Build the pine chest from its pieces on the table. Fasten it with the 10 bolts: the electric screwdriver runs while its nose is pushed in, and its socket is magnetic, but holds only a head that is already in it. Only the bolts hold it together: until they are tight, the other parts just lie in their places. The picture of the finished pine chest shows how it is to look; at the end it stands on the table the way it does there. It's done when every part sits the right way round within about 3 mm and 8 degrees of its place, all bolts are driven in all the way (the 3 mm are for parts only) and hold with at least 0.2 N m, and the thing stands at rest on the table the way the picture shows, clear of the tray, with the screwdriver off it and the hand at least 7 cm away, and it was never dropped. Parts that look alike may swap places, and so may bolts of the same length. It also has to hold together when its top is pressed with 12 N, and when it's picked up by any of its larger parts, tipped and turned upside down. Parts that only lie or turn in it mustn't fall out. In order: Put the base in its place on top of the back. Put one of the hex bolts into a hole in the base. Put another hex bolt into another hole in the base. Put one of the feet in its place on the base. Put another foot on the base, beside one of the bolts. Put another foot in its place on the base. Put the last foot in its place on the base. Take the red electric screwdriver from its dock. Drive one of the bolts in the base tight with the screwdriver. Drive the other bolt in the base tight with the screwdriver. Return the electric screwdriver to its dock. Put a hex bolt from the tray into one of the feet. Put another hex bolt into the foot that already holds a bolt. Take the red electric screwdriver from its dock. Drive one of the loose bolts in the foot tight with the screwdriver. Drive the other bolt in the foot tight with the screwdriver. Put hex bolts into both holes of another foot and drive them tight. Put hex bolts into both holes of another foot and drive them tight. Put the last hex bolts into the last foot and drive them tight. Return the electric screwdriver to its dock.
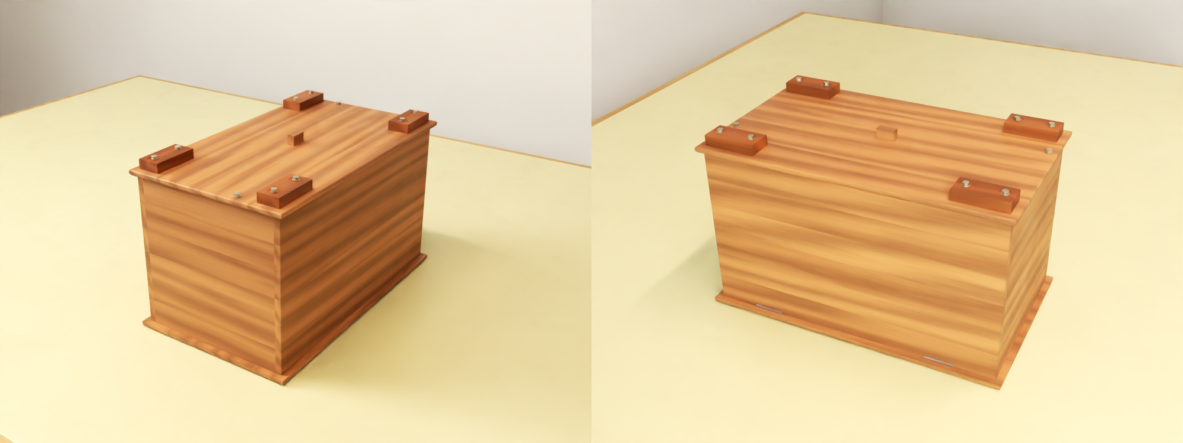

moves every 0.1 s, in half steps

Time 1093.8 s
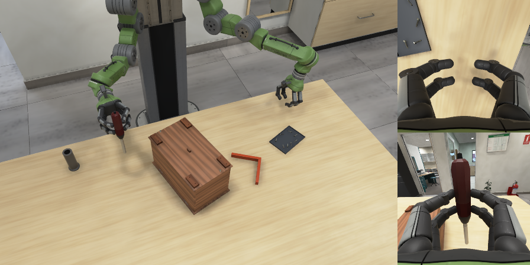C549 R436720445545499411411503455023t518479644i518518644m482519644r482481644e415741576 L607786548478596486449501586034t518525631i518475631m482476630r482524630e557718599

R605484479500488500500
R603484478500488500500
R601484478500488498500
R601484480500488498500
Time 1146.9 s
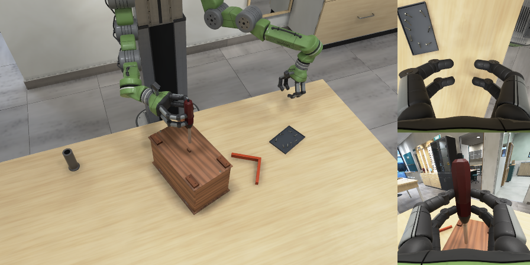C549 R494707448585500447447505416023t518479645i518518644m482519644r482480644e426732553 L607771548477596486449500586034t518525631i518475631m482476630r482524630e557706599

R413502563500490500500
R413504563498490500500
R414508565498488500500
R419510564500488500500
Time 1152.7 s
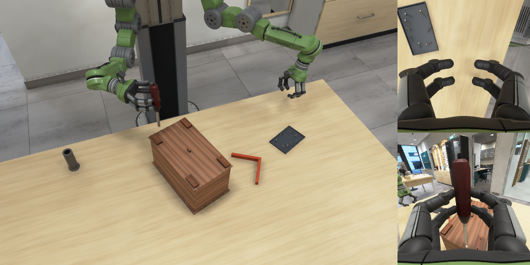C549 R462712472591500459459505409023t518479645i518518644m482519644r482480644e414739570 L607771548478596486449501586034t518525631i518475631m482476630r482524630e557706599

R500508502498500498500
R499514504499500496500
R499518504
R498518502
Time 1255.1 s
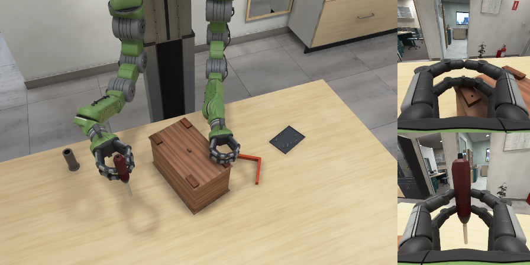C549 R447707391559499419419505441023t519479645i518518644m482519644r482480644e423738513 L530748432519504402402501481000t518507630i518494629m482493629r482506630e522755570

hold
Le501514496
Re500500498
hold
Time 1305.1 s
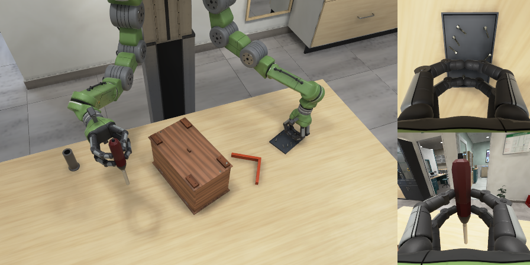C549 R447689391559499419419505441023t519479645i518518644m482519644r482480644e423721512 L613797504487598488434500575000t518508629i518494629m482493629r482507629e562726561

Ri499471486m499470486r499531485 L491474494497498504500
Ri499471486m499470486r499531485 L480460489492498509500
Ri499471486m499470486r499531485 L469446479488498514500
Ri499471486m499470486r499531485 L455440468482496521500
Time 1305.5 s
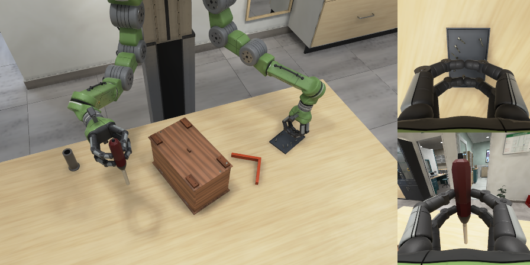C549 R447689391559499419419505441023t519479645i518518644m482519644r482480644e423721512 L610791502483597484433501574000t518508629i518494629m482493629r482507629e561723562

Ri499471486m499470486r499531485 L444438458478496525500
Ri499471486m499470486r499531485 L436440455475496526500
Ri499471485m499470485r499531485 L433444453476496524500
Ri499471485m499470485r499531485 L431448450478496525500e486496500
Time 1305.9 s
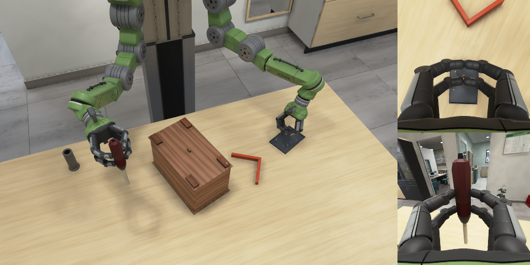C549 R447689391559499419419505441023t519479645i518518644m482519644r482480644e423721512 L598779493469590469431501572000t518508629i518494629m482493629r482507629e558719563

Ri499471486m499470486r499531485 L429452448478498523500
Ri499471486m499470486r499531485 L426454447478498523500
Ri499471486m499470486r499531485 L424456447480498521500
Ri499471485m499470485r499531485 L424458447480498521500
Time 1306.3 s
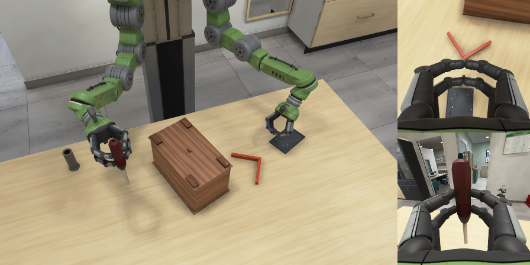C549 R447689391559499419419505441023t519479645i518518644m482519644r482480644e423721512 L580768480456577455429500570000t518508629i518494629m482493629r482507629e553719563

Ri499471485m499470485r499531485 L424458447478498521500
Ri499471486m499470486r499531485 L426458445479496519500
Ri499471486m499470486r499531485 L428460446479496519500
Ri499471486m499470486r499531485 L426460445479498519500
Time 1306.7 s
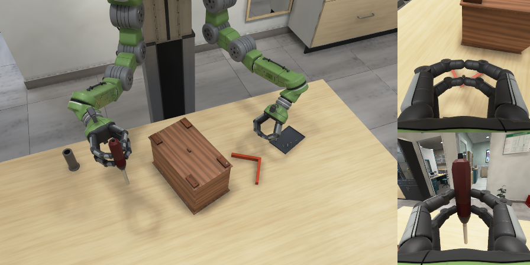C549 R447689391559499419419505441023t519479645i518518644m482519644r482480644e423721512 L567760470448566445427501569000t518508629i518494629m482493629r482507629e548720563

Ri499471485m499470485r499531485 L424462445478498521500
Ri499471485m499470485r499531485 L424464443478498521500
Ri499471486m499470486r499531485 L424468445478496521500
Ri499471486m499470486r499531485 L422470445476496520500
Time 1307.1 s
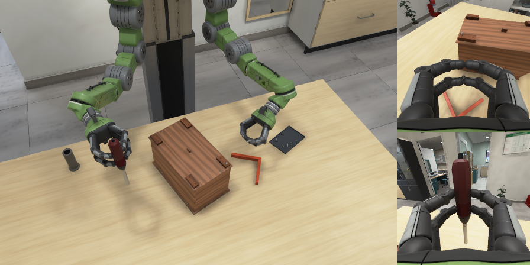C549 R447690391559499419419505441023t519479645i518518644m482519644r482480644e423721512 L548751456440547435426500567000t518508629i518494629m482493629r482507629e544722562

Ri499471486m499470486r499531485 L420474446472496522500
Ri499471485m499470485r499531485 L420476446469494525500
Ri499471485m499470485r499531485 L425480451469494525500
Ri499471486m499470486r499531485 L436486457470494523500
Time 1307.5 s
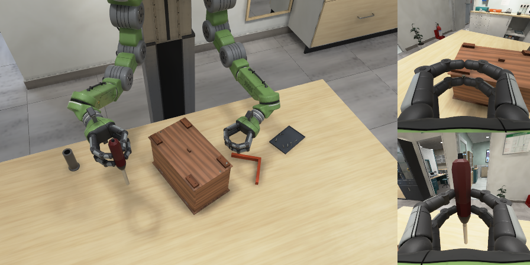C549 R447689391559499419419505441023t519479645i518518644m482519644r482480644e423721512 L533746445437526427424500565000t518508629i518494629m482493629r482507629e539728560

Ri499471486m499470486r499531485 L451492466477496518500
Ri499471486m499470486r499531485 L467496478484496512500
Ri499471485m499470485r499531485 L484496489491498507500
Ri499471485m499470485r499531485 L494498499495498503500
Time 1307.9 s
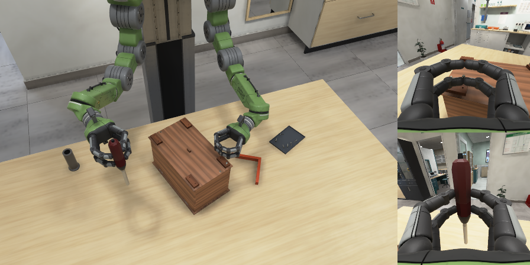C549 R447690391559499419419505441023t519479645i518518644m482519644r482480644e423721512 L524745439437508423423500563000t518508629i518494629m482493629r482507629e536731558

Ri499471486m499470486r499531485
Ri499471486m499470486r499531485
Ri499471485m499470485r499531485
Ri499471485m499470485r499531485
Ri499471486m499470486r499531485
Ri499471486m499470486r499531485
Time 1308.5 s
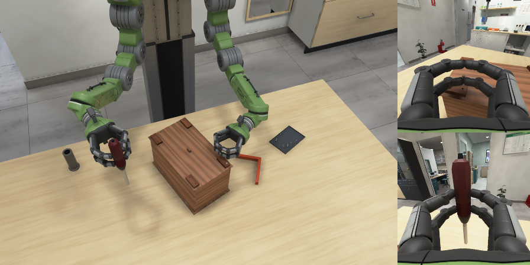C549 R447690391559499419419505441023t519479645i518518644m482519644r482480644e423721512 L524745438437507422422500563000t518508629i518494629m482493629r482507629e536731559

Ri499471485m499470485r499531485
Ri499471485m499470485r499531485
Ri499471486m499470486r499531485
Ri499471486m499470486r499531485
Ri499471485m499470485r499531485
Ri499471485m499470485r499531485
Ri499471486m499470485r499531485
Ri499471486m499470486r499531485
Ri499471486m499470486r499531485
Ri499471485m499470485r499531485
Ri499471485m499470485r499531485
Ri499471486m499470485r499531485
Ri499471486m499470485r499531485
Ri499471486m499470485r499531485
Ri499471485m499470485r499531485
Ri499471485m499470485r499531485
Ri499471486m499470485r499531485
Ri499471486m499470485r499531485
Ri499471486m499470485r499531485
Ri499471485m499470485r499531485
Ri499471485m499470485r499531485
Ri499471486m499470485r499531485
Ri499471486m499470485r499531485
Ri499471486m499470485r499531485
Ri499471486m499470485r499531485
Ri499471486m499470485r499531485
Ri499471486m499470485r499531485
Ri499471486m499470485r499531485
Ri499471486m499470485r499531485
Ri499471486m499470485r499531485
Ri499471486m499470485r499531485
Ri499471486m499470485r499531485
Ri499471486m499470485r499531485
Ri499471486m499470485r499531485
Ri499471486m499470485r499531485
Ri499471486m499470485r499531485
Ri499471486m499470485r499531485
Ri499471486m499470485r499531485
Ri499471486m499470485r499531485
Ri499471486m499470485r499531485
Ri499471486m499470485r499531485
Ri499471486m499470485r499531485
Ri499471486m499470485r499531485
Ri499471486m499470485r499531485
Ri499471486m499470485r499531485
Ri499471486m499470485r499531485
Ri499471486m499470485r499531485
Ri499471486m499470485r499531485
Ri499471486m499470485r499531485
Ri499471486m499470485r499531485
Ri499471486m499470485r499531485
Ri499471486m499470485r499531485
Ri499471486m499470485r499531485
Ri499471486m499470485r499531485
Ri499471486m499470485r499531485
Ri499471486m499470485r499531485
Ri499471486m499470485r499531485
Ri499471486m499470485r499531485
Ri499471486m499470485r499531485
Ri499471486m499470485r499531485
Ri499471486m499470485r499531485
Ri499471486m499470485r499531485
Ri499471486m499470485r499531485
Ri499471486m499470485r499531485
Ri499471486m499470485r499531485
Ri499471486m499470485r499531485
Ri499471486m499470485r499531485
Ri499471486m499470485r499531485
Ri499471486m499470485r499531485
Ri499471486m499470485r499531485
Ri499471486m499470485r499531485
Ri499471486m499470485r499531485 L501504504
Ri499471486m499470485r499531485 L503516505
Ri499471486m499470485r499531485 L504520503
Ri499471486m499470485r499531485 L504510503
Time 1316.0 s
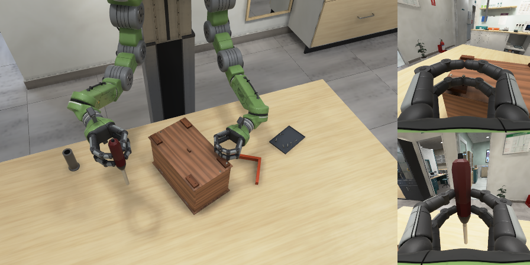C549 R447690391559499419419505441023t519479645i518518644m482519644r482480644e423721512 L524747438437507422422500563000t518508629i518494629m482493629r482507629e536732558

Ri499471486m499470485r499531485
Ri499471486m499470485r499531485
Ri499471486m499470485r499531485
Ri499471486m499470485r499531485
Ri499471486m499470485r499531485
Ri499471486m499470485r499531485
Ri499471486m499470485r499531485
Ri499471486m499470485r499531485
Ri499471486m499470485r499531485
Ri499471486m499470485r499531485
Ri499471486m499470485r499531485
Ri499471486m499470485r499531485
Ri499471486m499470485r499531485
Ri499471486m499470485r499531485
Ri499471486m498470485r499531485
Ri498471486m498470485r499531485
Ri498471486m498470485r499531485
Ri498471486m498470485r498531485
Ri498471486m498470485r498531485
Ri498471486m498470485r498531485
Ri498471486m498470485r498531485
Ri498471486m498470485r498531485
Ri498471486m498470485r498531485
Ri498471486m498470485r498531485
Ri498471486m498470485r498531485
Ri498471486m498470485r498531485
Ri498471486m498470485r498531485
Ri498471486m498470485r498531485
Ri498471486m498470485r498531485
Ri498471486m498470485r498531485
Ri498471486m498470485r498531485
Ri498471486m498470485r498531485
Ri498471486m498470485r498531485
Ri498471486m498470485r498531485
Ri498471486m498470485r498530485
Ri498471486m498470485r498530485
Ri498471486m498470485r498531485
Ri498471486m498470485r498531485
Ri498471486m498470485r498531485
Ri498471486m498470485r498530485 L499500504
